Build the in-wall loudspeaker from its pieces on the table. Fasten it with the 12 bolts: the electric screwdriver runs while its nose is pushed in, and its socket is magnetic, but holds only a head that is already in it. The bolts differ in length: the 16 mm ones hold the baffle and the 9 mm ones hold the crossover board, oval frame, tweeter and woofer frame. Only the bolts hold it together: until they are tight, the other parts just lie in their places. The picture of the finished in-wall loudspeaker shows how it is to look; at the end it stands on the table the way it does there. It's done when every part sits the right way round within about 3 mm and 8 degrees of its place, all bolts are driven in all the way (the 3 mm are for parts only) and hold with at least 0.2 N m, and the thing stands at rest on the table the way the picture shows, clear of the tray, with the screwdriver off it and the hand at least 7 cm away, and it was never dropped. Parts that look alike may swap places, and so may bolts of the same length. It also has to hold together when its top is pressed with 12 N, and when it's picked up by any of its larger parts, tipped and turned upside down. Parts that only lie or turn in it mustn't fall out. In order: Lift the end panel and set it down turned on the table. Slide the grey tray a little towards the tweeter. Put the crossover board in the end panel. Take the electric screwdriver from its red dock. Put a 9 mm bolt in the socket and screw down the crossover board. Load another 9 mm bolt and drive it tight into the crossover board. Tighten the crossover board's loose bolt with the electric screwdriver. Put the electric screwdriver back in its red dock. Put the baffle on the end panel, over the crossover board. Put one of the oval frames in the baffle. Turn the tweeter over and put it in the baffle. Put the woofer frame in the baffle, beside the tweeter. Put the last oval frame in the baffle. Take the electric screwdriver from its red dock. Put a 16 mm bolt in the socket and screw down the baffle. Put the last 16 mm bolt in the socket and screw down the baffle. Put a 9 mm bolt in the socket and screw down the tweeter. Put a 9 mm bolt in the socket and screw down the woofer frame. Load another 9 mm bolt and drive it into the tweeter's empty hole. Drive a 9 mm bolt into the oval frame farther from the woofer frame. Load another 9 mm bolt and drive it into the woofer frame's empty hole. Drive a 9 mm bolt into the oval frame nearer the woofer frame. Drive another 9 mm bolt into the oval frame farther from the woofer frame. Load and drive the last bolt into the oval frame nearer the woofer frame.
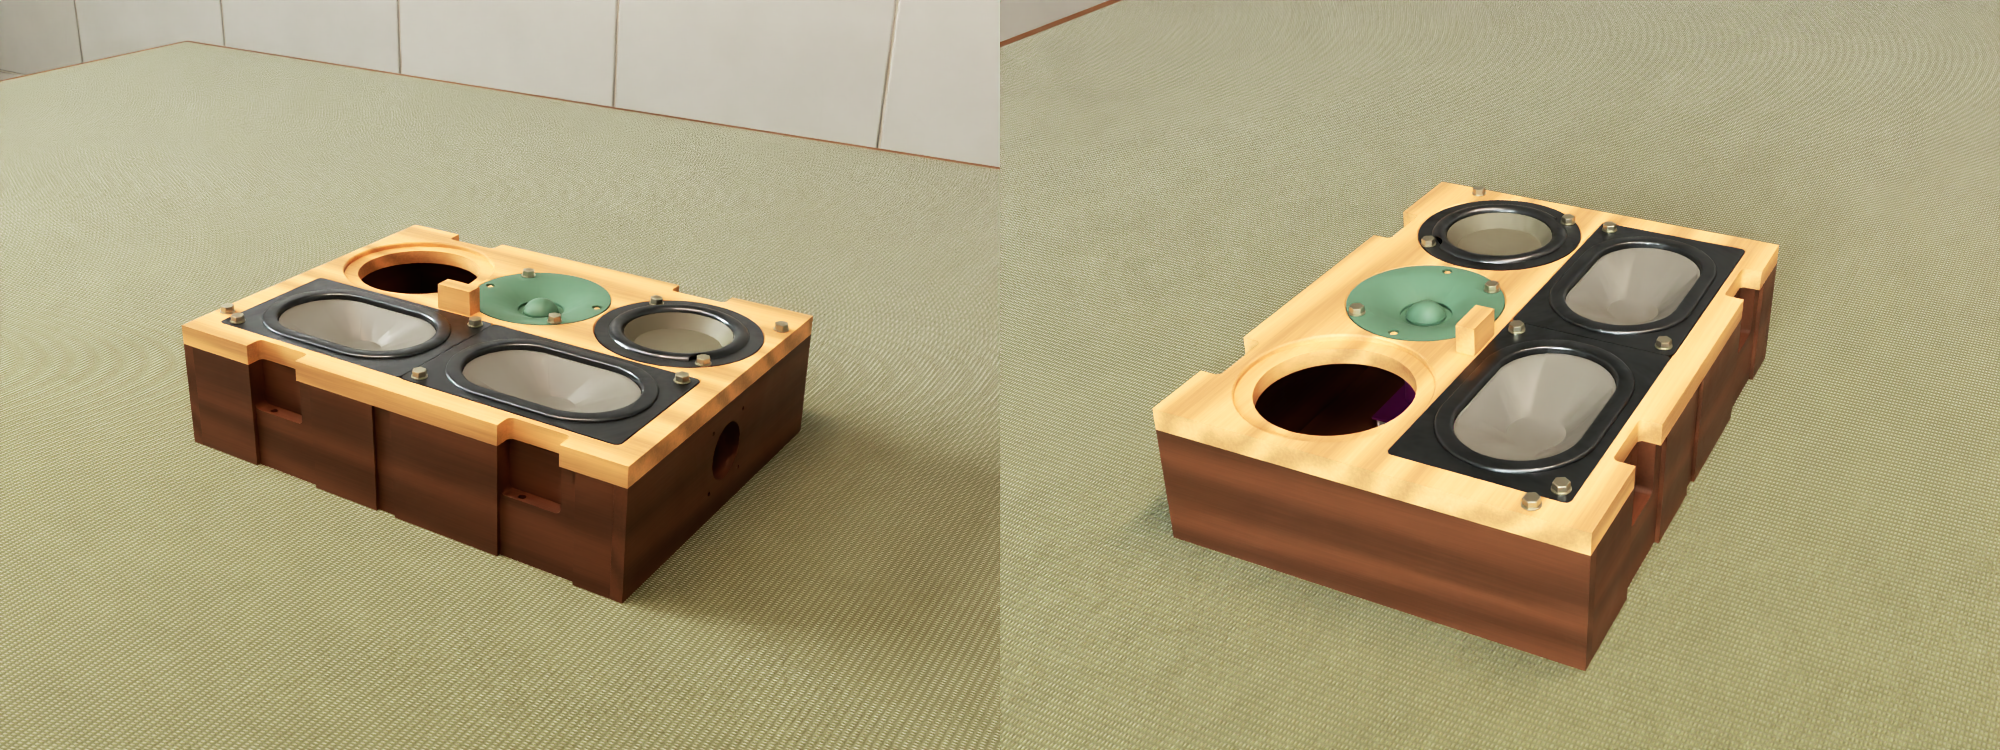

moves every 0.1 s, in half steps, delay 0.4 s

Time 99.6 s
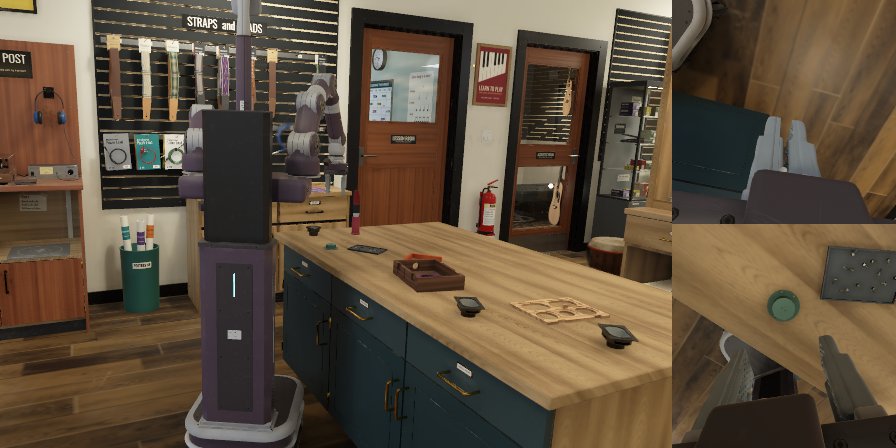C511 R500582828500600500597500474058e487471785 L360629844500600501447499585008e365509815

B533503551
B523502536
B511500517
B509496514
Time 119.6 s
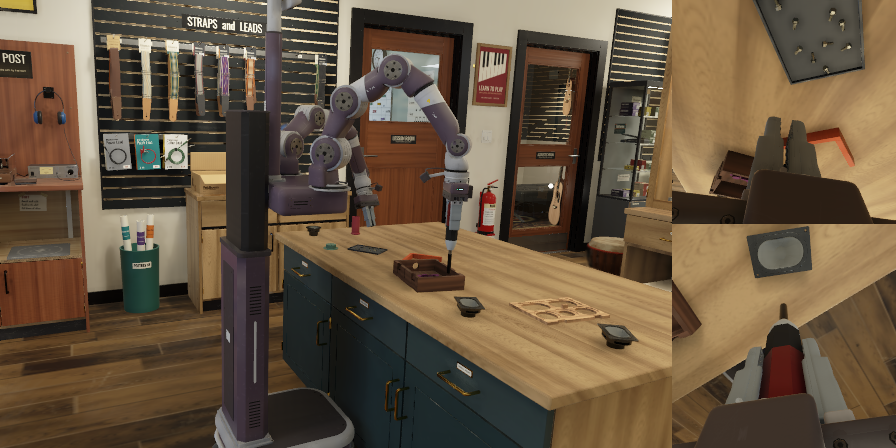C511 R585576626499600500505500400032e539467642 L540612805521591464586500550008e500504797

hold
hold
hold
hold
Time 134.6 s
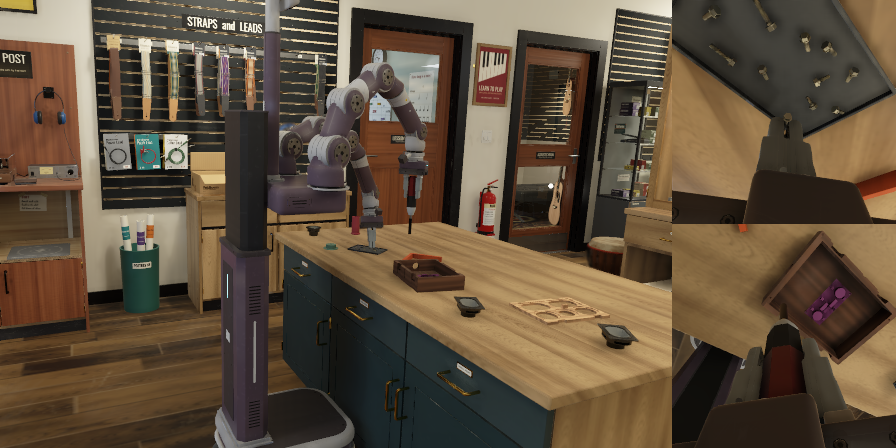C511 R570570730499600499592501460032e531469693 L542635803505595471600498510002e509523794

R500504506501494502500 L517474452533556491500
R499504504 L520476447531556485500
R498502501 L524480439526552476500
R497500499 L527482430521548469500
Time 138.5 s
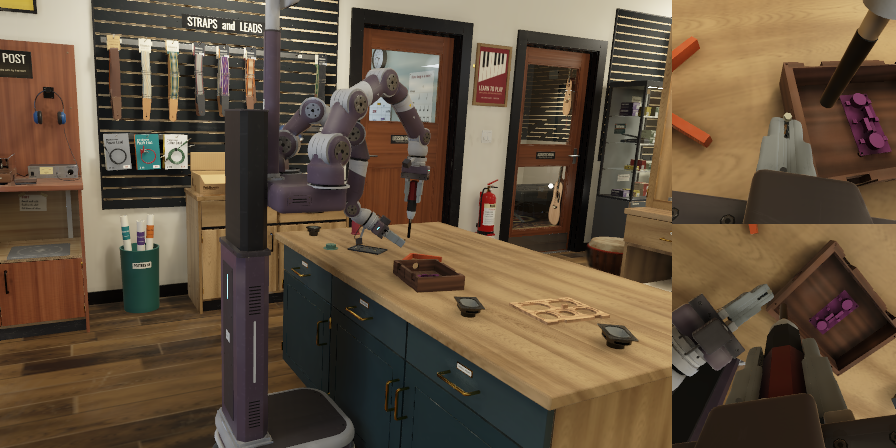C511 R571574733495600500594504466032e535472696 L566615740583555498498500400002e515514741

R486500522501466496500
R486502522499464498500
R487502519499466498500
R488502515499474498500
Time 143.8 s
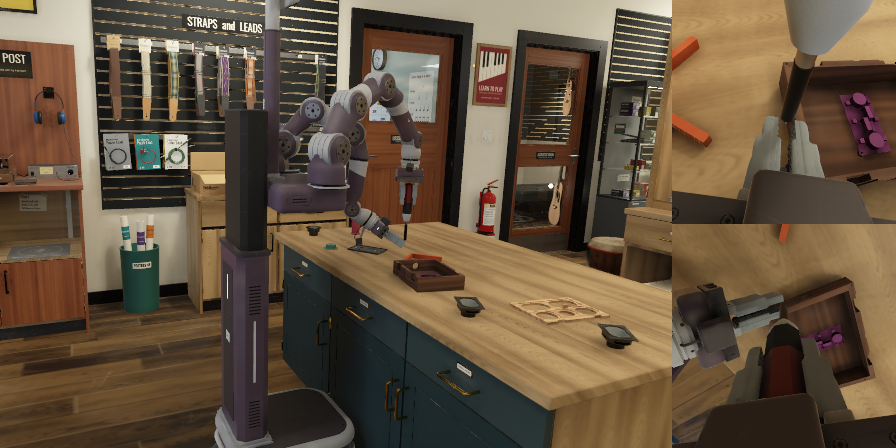C511 R568578740499600498600501505032e533475702 L566616740583555498497500400011e515514741

R502490470500506500500 L490494495499502504497
R505496454502510499500 L502508476501506515508
R509504440502514499500 L519522462501510523497
R512512424499518498500 L523530456502510525497
R513518415499520498500 L519530464501508523500
R511528416500522500500 L510526480501506515497
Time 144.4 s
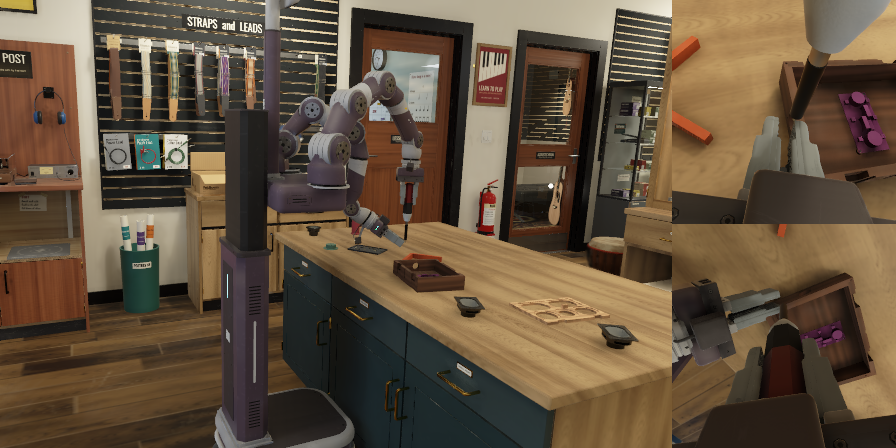C511 R568577738499600499600501503032e533474700 L565615740583556498497500400006e515513741

R508540425500520500500 L502520493
R503556446499514498500 L497512499
R500564470499508498500
R498560488498504501500
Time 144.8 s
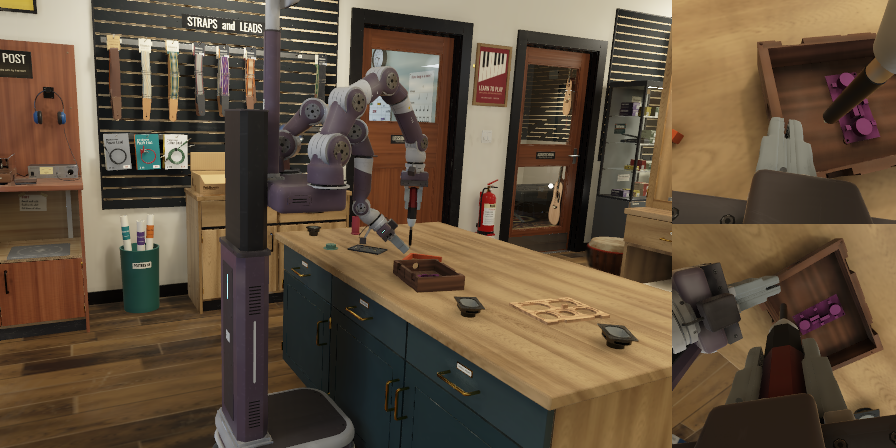C511 R571580723500600500600500491032e535471692 L569621732572569494491501400003e517512737

R499548498
R498536501
R496522501
R496510499
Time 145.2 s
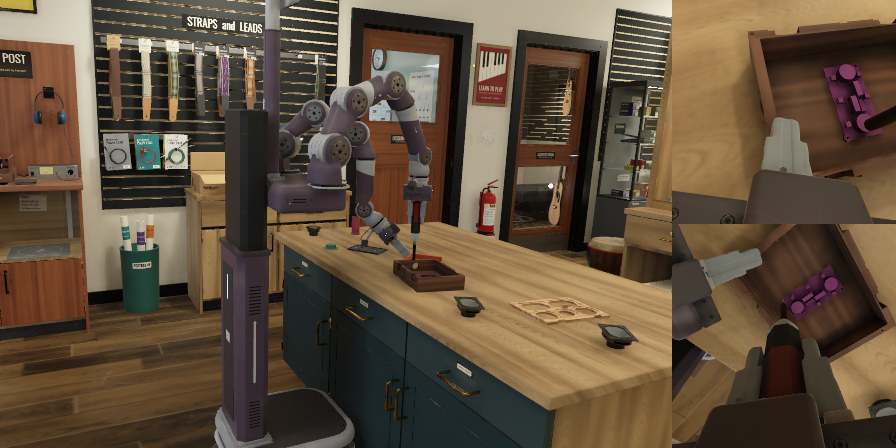C511 R572590712500600501598500481031e541476689 L570624731571571493489500401000e518514736

hold
hold
hold
hold
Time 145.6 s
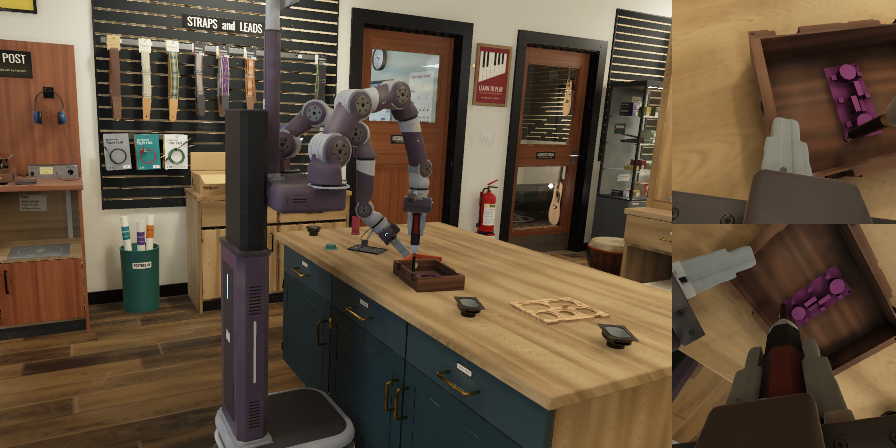C511 R572601711499600500598501480032e544482692 L570624731570571493489500401000e518514736

hold
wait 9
R497496497 L496502501
R496498495 L496508501
R496498495 L498510501
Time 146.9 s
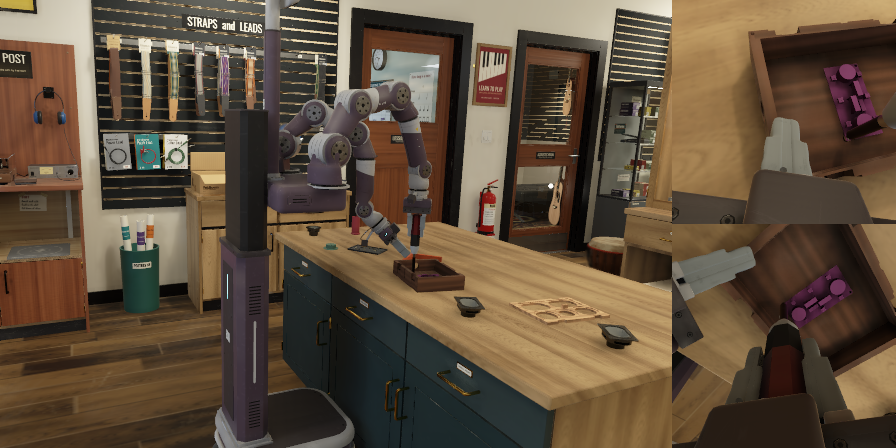C511 R572601711500600500598500480032e545482692 L570624731571571493489500401000e518514736

R497498497 L500508500
R497500499 L498506501
R497502499
R498502501 L497502499
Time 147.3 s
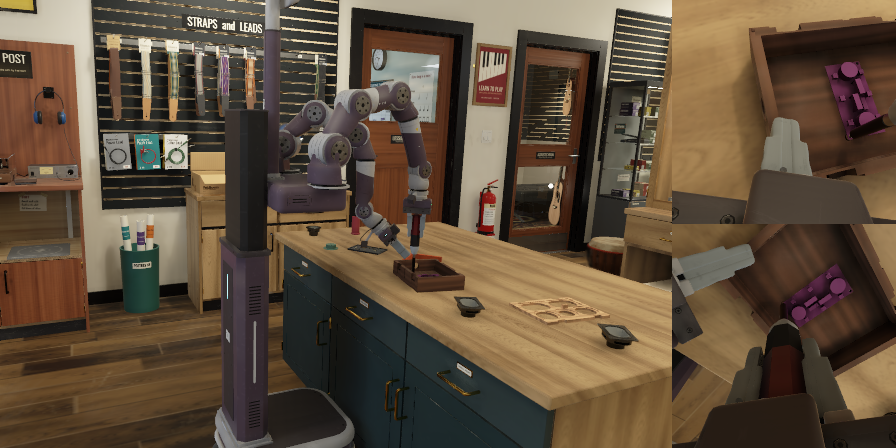C511 R572601710500600500598500480032e545482692 L569625731570571493489500401000e518515736

R498500501
hold
hold
hold
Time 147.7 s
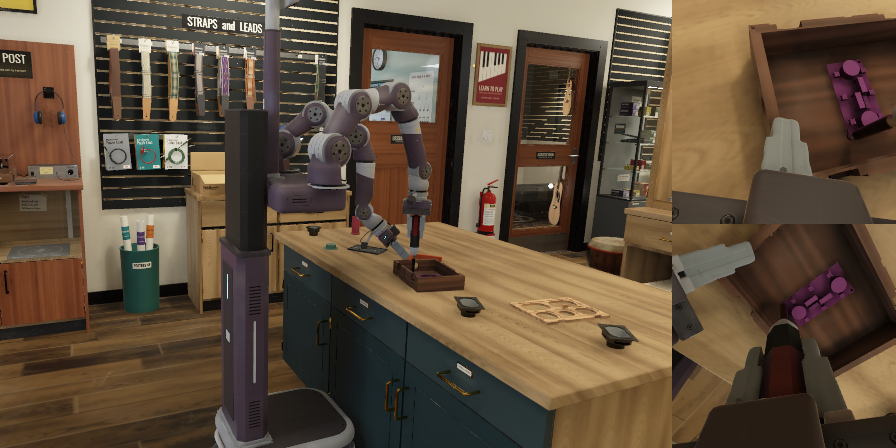C511 R572602710500600500598500480032e545483692 L569626731571570493489500401000e518517736

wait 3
R497498499
R500502500
R500504500
R500504500
R497504499
R497506499
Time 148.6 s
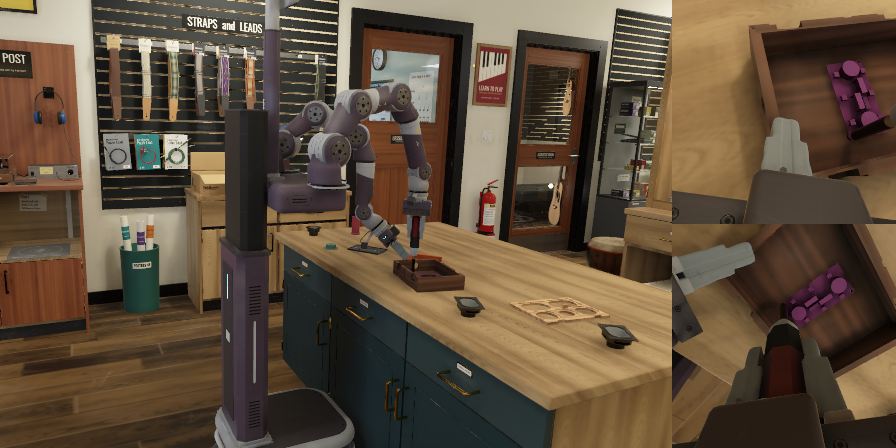C511 R572603710500600500598500480032e545483692 L569626731571570493489500401000e518517736

R499508498
hold
R497504499
hold
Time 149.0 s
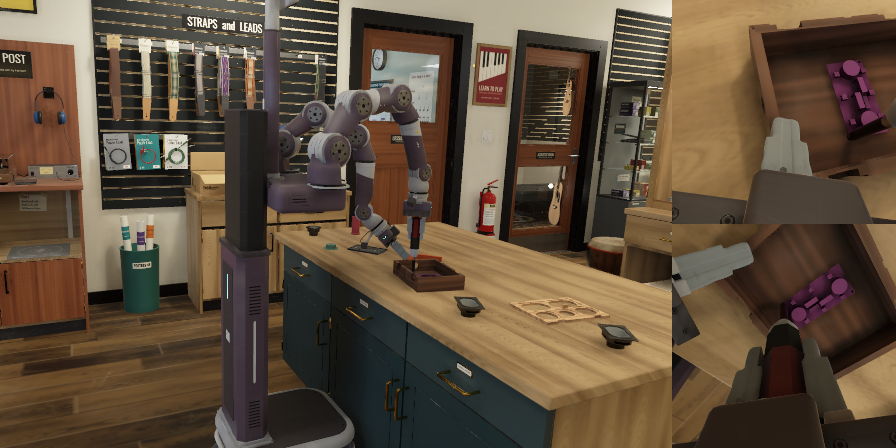C511 R572604710500600500598500480032e546484692 L569626731571570493489500401000e518517736

R497504499
hold
hold
R497504499
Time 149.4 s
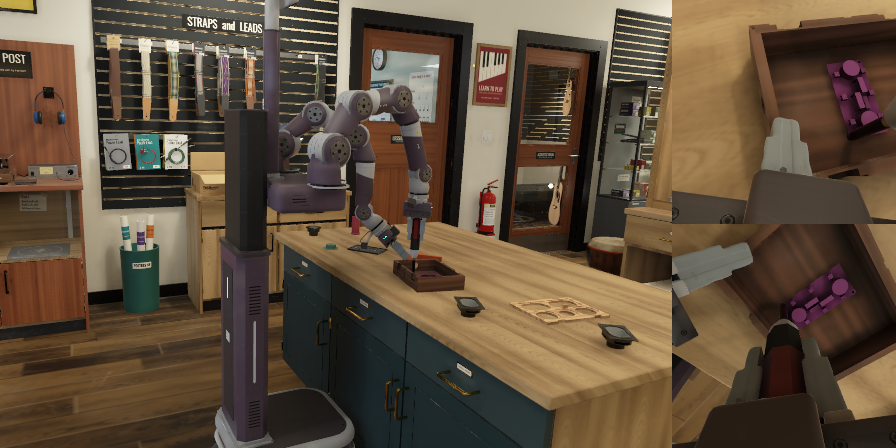C511 R572604710499600500598501480032e546485692 L569626731571570493489500401000e518517736

hold
hold
R497504499
hold
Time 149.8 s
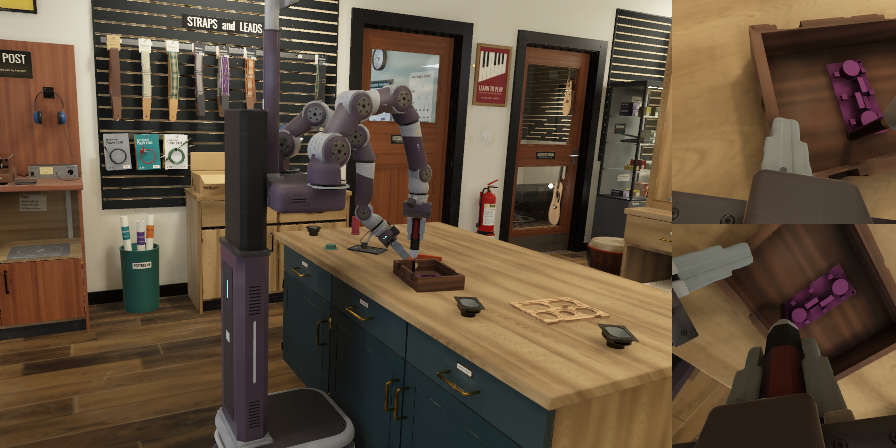C511 R572604710499600500598501480032e546485692 L569626731571570493489500401000e518517736

R497506499
hold
R497502499
R497496499
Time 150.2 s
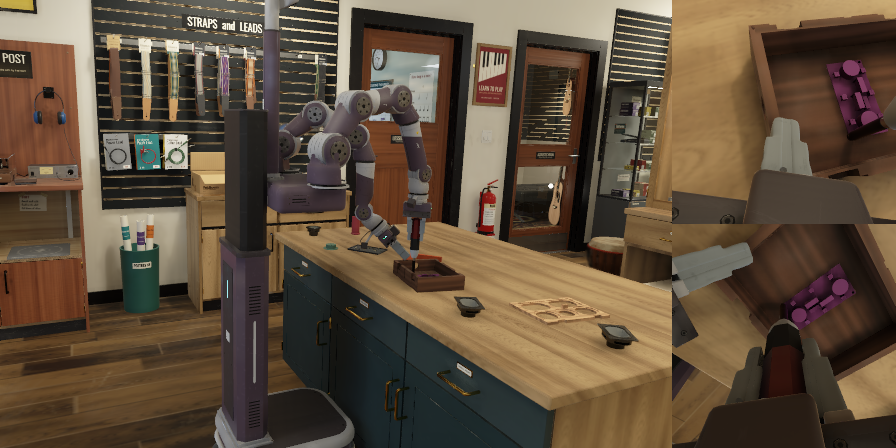C511 R572604710499600500598500480032e546485692 L569626731571570493489500401000e518517736

R497494499
R497496499
hold
hold
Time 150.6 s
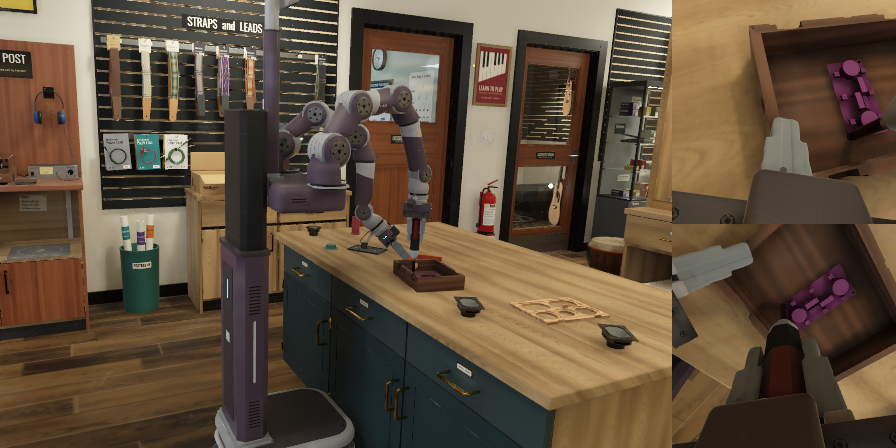C511 R572605710499600500598500480032e546485693 L569626731571570493489500401000e518517736

hold
hold
hold
hold
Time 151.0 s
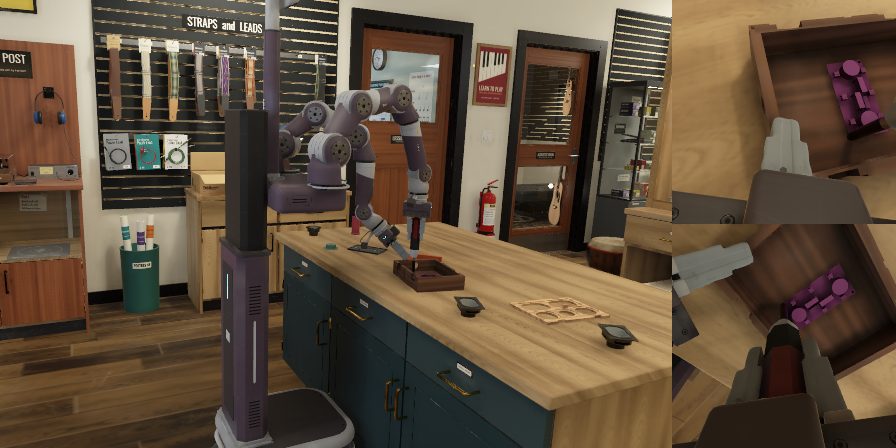C511 R572604710500600500598500480032e546485692 L569626731571570493489500401000e518517736

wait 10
R499494498
R497482499
R498468501
R498456501
R498450501
R499444503
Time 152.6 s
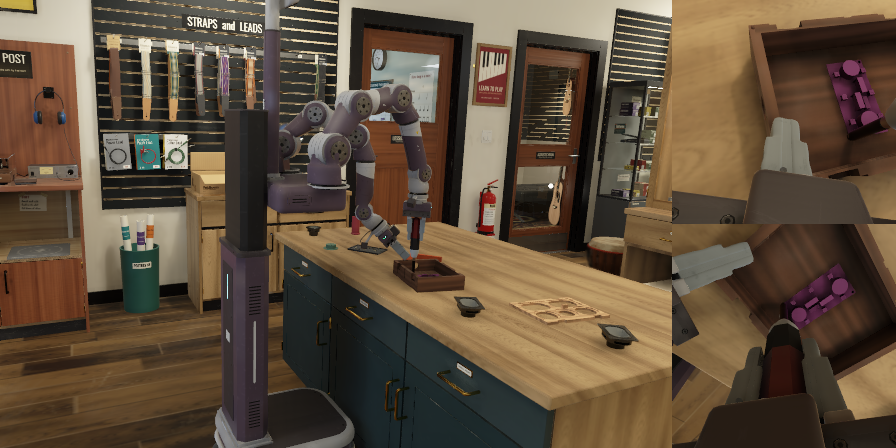C511 R572604710500600500598500480032e546484692 L569626731571570493489500401000e518517736

R499442509500504500500 L498500501
R496436527500510500500 L496486506499498503500
R495432546500514500500 L493474515496492508514
R493432560500518500500 L483480537492480513509
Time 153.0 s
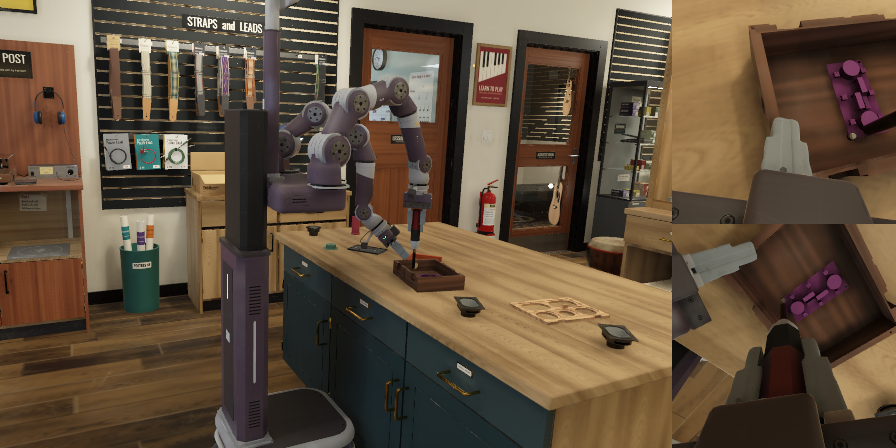C511 R572596710500600500598500480032e543479690 L569626731571570493489500401000e518517736

R492436562502520499500 L473496558486468522500
R491444554502518499500 L466508575482458527500
R494452544500514500500 L465510582481452530500
R495464534500510500500 L461510585481448530500
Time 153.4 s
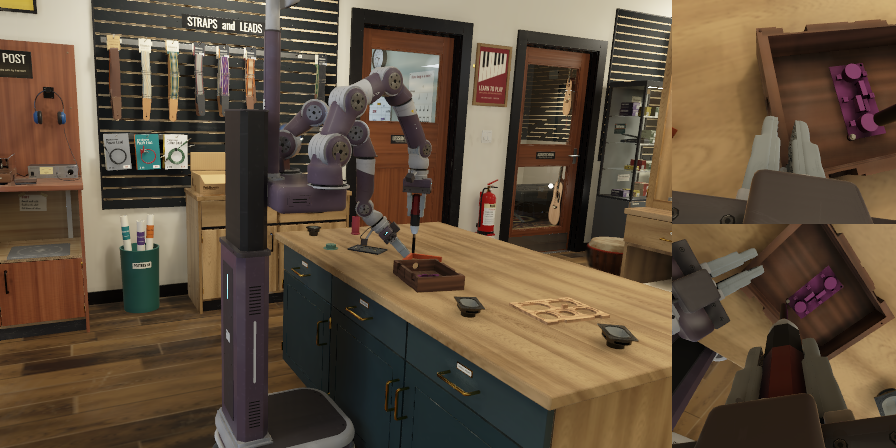C511 R572582716500600500596500472032e537472689 L569623733568573494493498400012e518513737

R495476523502508499500 L461508585481448530500
R497486510 L460510586481446530500
R497492503 L461510583483446529500
L460508581484444529500
